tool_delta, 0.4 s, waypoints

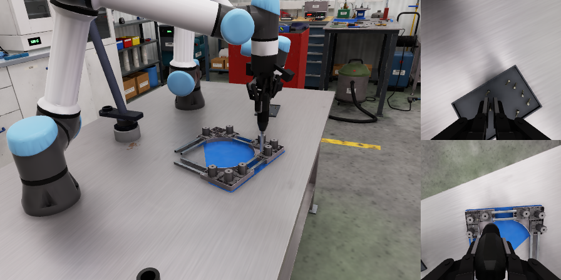R 147 322 917, 0 100 1, -70 1 -71, 34. L 235 479 1375, -16 97 20, 77 0 64, 7. Camera 1283, -2 43 90, 100 4 0

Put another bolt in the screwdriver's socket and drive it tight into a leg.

R501499500500500500491 L500500500501500501501
